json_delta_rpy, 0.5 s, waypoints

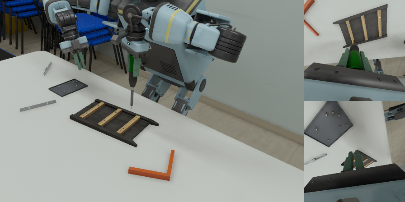R 396 -163 880, 0 43 -90, -90 39 19, 8. L 432 164 985, 0 0 -100, -34 -94 0, 31. Base. Camera 1222 830 1461, -70 -51 -50, -62 78 8

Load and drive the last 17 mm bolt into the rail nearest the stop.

{"right": {"position": {"x": -31.3, "y": -79.6, "z": -60.5}, "rotation": {"roll": -25.1, "pitch": 0.2, "yaw": -10.2}, "grip": 0.08}, "left": {"position": {"x": -3.7, "y": 10.8, "z": -23.8}, "grip": 0.00}}
